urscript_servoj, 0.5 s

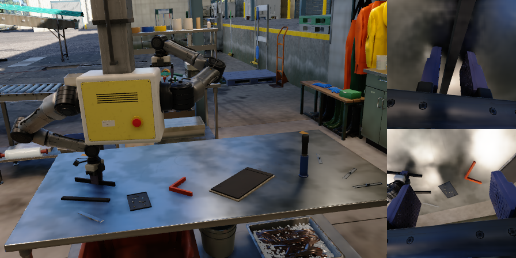R joints 95 27 -67 96 98 -115 72, 506 -110 507, 0 0 -100, 0 -100 0, 94. L joints 45 57 -99 125 41 -70 151, 273 243 20, -1 0 -100, 95 -32 -1, 28. Torso joints 398. Base. Camera -1415 -322 819, 95 3 -31, 2 -100 -5
servoj([1.6633, 0.4726, -1.1683, 1.6755, 1.7103, -2.0019, 1.2501]) # right
rq_move(0) # right
servoj([0.7843, 0.9909, -1.7222, 2.1767, 0.7095, -1.2175, 2.6314]) # left
rq_move(179) # left
set_torso([0.398])
set_base([0.000, 0.000, 0.0000])

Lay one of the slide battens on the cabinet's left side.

servoj([0.7849, 0.9917, -1.7218, 2.1782, 0.7103, -1.2186, 2.6315]) # left
rq_move(255) # left
set_base([0.000, 0.000, 0.0003])
